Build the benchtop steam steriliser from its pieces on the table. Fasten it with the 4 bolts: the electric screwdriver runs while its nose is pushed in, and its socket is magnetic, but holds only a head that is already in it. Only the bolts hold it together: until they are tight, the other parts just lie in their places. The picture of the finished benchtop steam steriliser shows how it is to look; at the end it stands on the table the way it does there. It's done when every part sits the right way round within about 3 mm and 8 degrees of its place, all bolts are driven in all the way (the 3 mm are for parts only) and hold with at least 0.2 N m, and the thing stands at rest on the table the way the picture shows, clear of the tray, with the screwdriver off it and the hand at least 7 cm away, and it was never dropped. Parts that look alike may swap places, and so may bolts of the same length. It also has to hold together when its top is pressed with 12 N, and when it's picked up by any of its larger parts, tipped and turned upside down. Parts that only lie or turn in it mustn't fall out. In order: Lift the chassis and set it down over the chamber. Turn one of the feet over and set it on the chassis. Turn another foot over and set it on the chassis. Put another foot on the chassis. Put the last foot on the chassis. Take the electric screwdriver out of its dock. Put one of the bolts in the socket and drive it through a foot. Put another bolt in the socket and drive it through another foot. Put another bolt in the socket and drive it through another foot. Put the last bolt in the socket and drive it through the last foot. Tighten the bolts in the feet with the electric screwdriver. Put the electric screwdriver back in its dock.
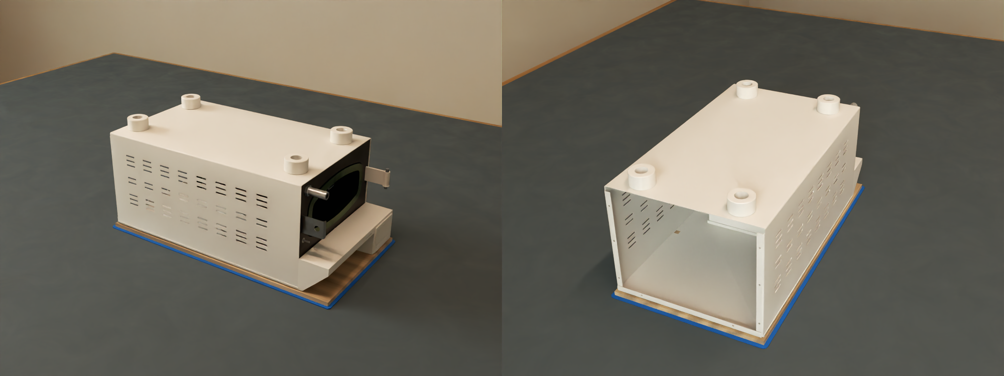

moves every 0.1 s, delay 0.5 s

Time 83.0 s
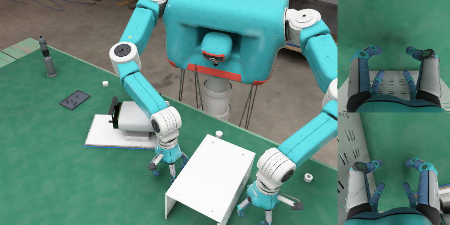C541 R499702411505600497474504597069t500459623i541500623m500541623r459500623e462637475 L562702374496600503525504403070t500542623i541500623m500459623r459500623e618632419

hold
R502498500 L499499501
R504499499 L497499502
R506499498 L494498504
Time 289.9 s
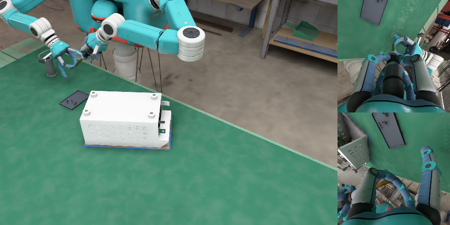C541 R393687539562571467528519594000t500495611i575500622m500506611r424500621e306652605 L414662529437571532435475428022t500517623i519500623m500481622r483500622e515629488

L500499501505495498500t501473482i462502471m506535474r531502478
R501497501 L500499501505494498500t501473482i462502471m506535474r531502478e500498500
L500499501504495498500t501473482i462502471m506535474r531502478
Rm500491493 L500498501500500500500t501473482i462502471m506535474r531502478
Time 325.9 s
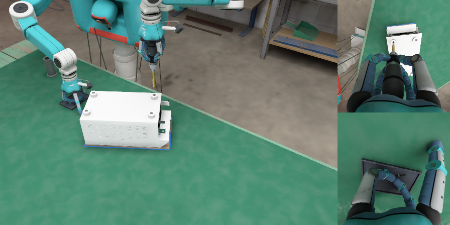C541 R396712510500600500411500455000t500495610i587500615m500505610r414500616e346636557 L484635477501600499560499420022t500517622i519500623m500482622r483500622e548595509

Lt502474483i463503471m508533475r530504479
Lt502474483i462503471m508533475r530504479
Lt502474483i462503471m508533475r530504479
Lt502474483i462503471m508533475r530504479
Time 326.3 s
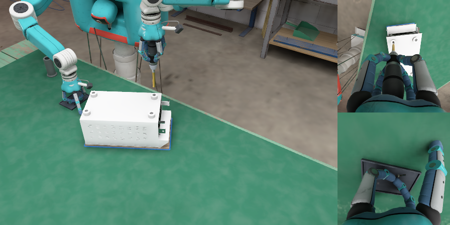C541 R396712510500600500411500455000t500495610i587500616m500505610r414500616e346636557 L484635477501600499560499420022t500517622i519500623m500482622r483500622e548595509

Lt502474483i463503471m508533475r530504479
Lt502474483i463504471m508533475r530504479
Lt502474483i462503471m508533475r530504479
Lt502474483i462503471m508533475r530504479
Lt502474483i462504471m508533475r530504479
Lt502474483i463504471m508533475r530504479
Lt502474483i463504471m508533475r530504479
Lt502474483i462504471m508533475r530504479
Lt502474483i462504471m508533475r530504479
Lt502474483i462504471m508533475r530504479
Lt502474483i463504471m508533475r530504479
Lt502474483i463504471m508533475r530504479
Lt502474483i462504471m508533475r530504479
Lt502474483i462504471m508533475r530504479
Lt502474483i462504471m508533475r530504479
Lt502474483i463504471m508533475r530504479
Lt502474483i463504471m508533475r530504479
Lt502474483i462504471m508533475r530504479
Lt502474483i462504471m509533475r530504479
Lt502474483i462504471m509533475r530504479
Lt502474483i463504471m509533475r530504479
Lt502474483i463504471m509533475r530504479
Lt502474483i462504471m509533475r530504479
Lt502474483i462504471m509533475r530504479
Lt502474483i462504471m509533475r530504479
R500497501 L498498502501501501500t502474483i462504471m509533475r530504479
R500491502 L494498505501503502500t502474483i463504471m509533475r530504479
R499482502499503499500 L488499510502506504500t502474483i462504471m509533475r530504479
R499475504499508497500 L484500514503509506500t502474483i462504471m509533475r530504479
R498476508498516495500 L482500515503511507500t502474483i462504471m509533475r530504479
R498481512498523492500 L481500515503511508500t502474483i462504471m509533475r530504479
R498485514498528490500 L480501516503511509500t502474483i462504471m509533475r530504479
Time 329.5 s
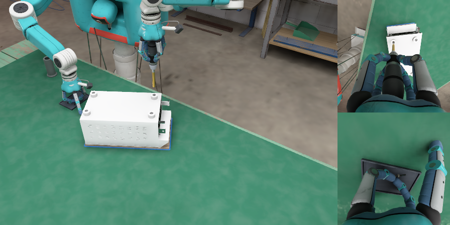C541 R396711510500600500411500455000t500495610i586500616m500505610r415500616e346635557 L483636477500600500559500419022t500517622i519500623m500482622r483500622e548595509

R498488514499530489500 L480501516502511509500t502474483i462504471m509533475r530504479
R499488515500530488500e475502516 L481501516502511508500t502474483i462504471m509533475r530504479
R498488515500530488500 L481501516502511508500t502474483i462504471m509533475r530504479
R498488515502530488500 L481501515501511509500t502474483i462504471m509533475r530504479
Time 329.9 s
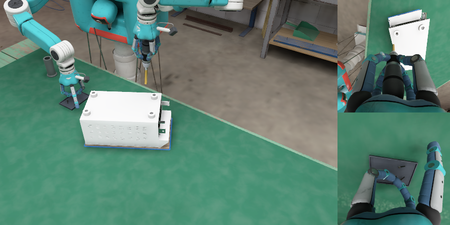C541 R396703512505600497404504471000t500495610i585500617m500505610r415500617e337631559 L476637483491599505547508412022t500517622i519500623m500482622r483500622e547596508

R498488515503530487500 L481501515501511509500t502474483i462504471m509533475r530504479
R498488514504529486500 L481500516501511509500t502474483i462504471m509533475r530504479
R498488515505529485500 L480500516501511510500t502474483i462504471m509533475r530504479
R498489515506528485500 L480501515500510510500t502474483i462504471m509533475r530504479
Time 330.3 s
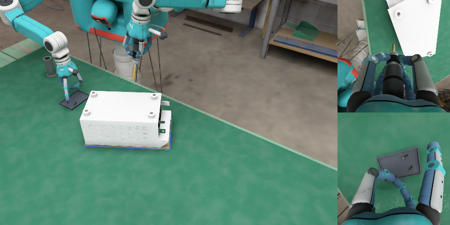C541 R395698518520598490403521515000t500495610i585500617m500505610r415500617e326632567 L467638490480597511530517406022t500517622i519500623m500482622r483500622e546598506

R498489515507527485500 L481501515500510510500t502474483i462504471m509533475r530504479
R498489515508527484500 L481501515500510510500t502474483i463504471m509533475r530504479
R498488515509527483500 L481501516499510510500t502474483i463504471m509533475r530504479
R498488515510526483500 L481501516499510510500t502474483i462504471m509533475r530504479
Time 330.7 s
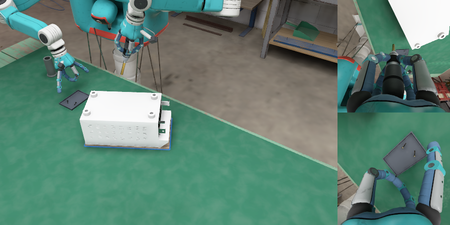C541 R395693524533593483425537555000t500495610i585500617m500505610r415500617e317637576 L458639496469594517511521403022t500517622i519500623m500482622r483500622e544600504

R498488515510525482500 L481501515499509510500t502474483i462504471m509533476r530504479
R498489515511524482500 L481501515498509510500t502474483i462504471m509533475r530504479
R498490514512523483500 L481501516498509511500t502474483i463504471m509533475r530504479
R499496511510518485500 L480501516498509511500t502474483i463504471m509533475r530504479
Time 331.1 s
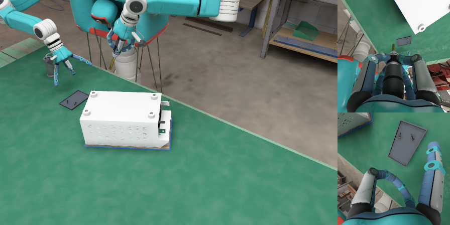C541 R394688530546586476464542583000t500495610i585500617m500505610r415500617e310642587 L449641503458588522493521403022t500517622i519500623m500482622r483500622e542603501

R500502509507513489500 L481501515498509511500t502474483i462504471m509533476r530504479
R500506505504507494500 L481502515498508510500t502474483i462504471m509533476r530504479
R500507502e500503505 L481505516498507509500t502474483i463504471m509533475r530504479
R501505501500500499500 L481510517498505507500t502474483i463504471m509533475r530504479
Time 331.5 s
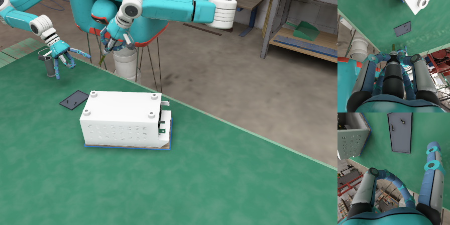C541 R393684536557576470508531595000t500495610i585500617m500505610r415500617e306648599 L440642510449582527476516404022t500517622i519500623m500482622r483500622e539608498

L481515518499503505500t502474483i463504471m509533475r530504479
R501499501500500500500 L482518518t502474483i462504471m509533476r530504479
L484518516t502474483i463504471m509533476r530504479
L486514512t502474483i463504472m509533476r530504479
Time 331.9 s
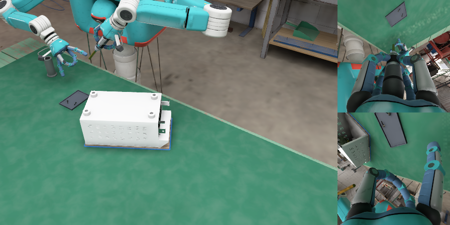C541 R393685539562571467528520594000t500495610i585500617m500505610r415500617e306652605 L431644516441574532462509408022t500517622i519500623m500482622r483500622e534614495

R500498501 L489511508t502474483i463504471m509533475r530504479
L493507505t502474483i462504471m509533476r530504479
L496504504t502474483i462504471m509533476r530504479
Lt502474483i463504471m509533476r530504479
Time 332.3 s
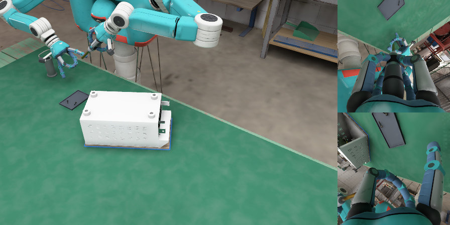C541 R393687539562571467528520594000t500495610i585500617m500505610r415500617e306652605 L423651524438571534458506410022t500517622i519500623m500482622r483500622e526621491

Lt502474483i463504472m509533476r530504479
Lt502474483i463504471m509533476r530504479
Lt502474483i462504471m509533476r530504479
Lt502474483i462504471m509533476r530504479
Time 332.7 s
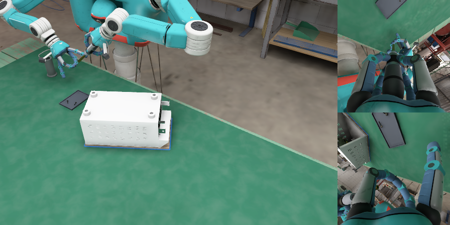C541 R393687539562571467528520594000t500495610i585500617m500505610r415500617e306652605 L419656527438571534458506410022t500517622i519500623m500482622r483500622e521624489

Lt502474483i463504471m509533476r530504479
Lt502474483i463504472m509533476r530504479
Lt502474483i463504471m509533476r530504479
Lt502474483i462504471m509533476r530504479
Lt502474483i462504471m509533476r530504479
Lt502474483i463504471m509533476r530504479
Lt502474483i463504472m509533476r530504479
Lt502474483i463504471m509533476r530504479
Lt502474483i462504471m509533476r530504479
Lt502474483i462504471m509533476r530504479
Lt502474483i463504471m509533476r530504479
Lt502474483i463504472m509533476r530504479
Lt502474483i463504471m509533476r530504479
Lt502474483i462504471m509533476r529504479
Lt502474483i462504471m509533476r529504479
Lt502474483i462504471m509533476r530504479
L500498501499501500500t502474483i462504471m509533476r530504479
L499500501496505502500t502474483i462504471m509533476r530504479
L497502501491509505500t502474483i463504471m509533476r530504479
L496504502488513507500t502474483i463504471m509533476r529504479
L495504503486516508500t502474483i462504471m509533476r529504479
L495504503485517508500t502474483i462504471m509533476r529504479
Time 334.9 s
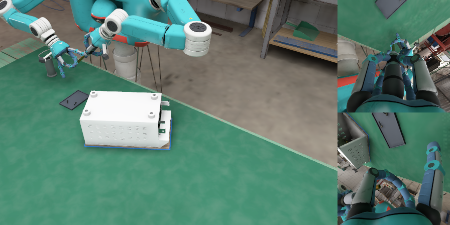C541 R393687539562571467528520594000t500495610i585500617m500505610r415500617e306652605 L418657527438571533458505410022t500517622i519500623m500482622r483500622e521625489

L495504503486516507500t502474483i462504471m509533476r529504480
L496504503491510505500t502474483i462504471m509533476r529504480
L497502502496504502500t502474483i462504471m509533476r529504480
L498500502t502474483i462504471m509533476r529504480
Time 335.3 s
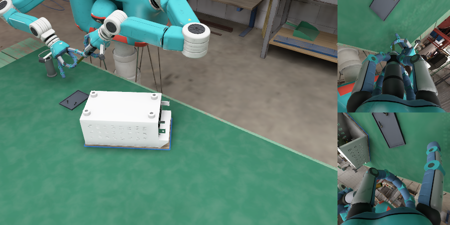C541 R393687539562571467528520594000t500495610i585500617m500505610r415500617e306652605 L416659528437570534442486420022t500517622i519500623m500482622r483500622e519627488

L499498501t502474483i462504471m509533476r529504480
R500498501 Lt502474483i462504471m509533476r529504480
Lt502474483i462504471m509533476r529504480
Lt502474483i462504471m509533476r529504480
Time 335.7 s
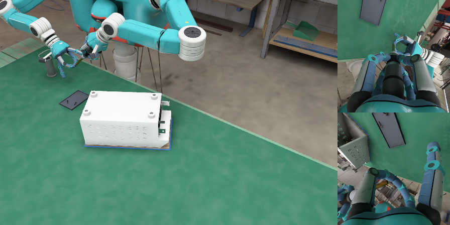C541 R393687539562571467528520594000t500495610i585500617m500505610r415500617e306652605 L414662528437570534432471433022t500517622i519500623m500482622r483500622e516629488

Lt502474483i462504471m509533476r529504480
Lt502474483i462504471m509533476r529504480
Lt502474483i462504471m509533476r529504480
Lt502474483i462504471m509533476r529504480
Lt502474483i462504471m509533476r529504480
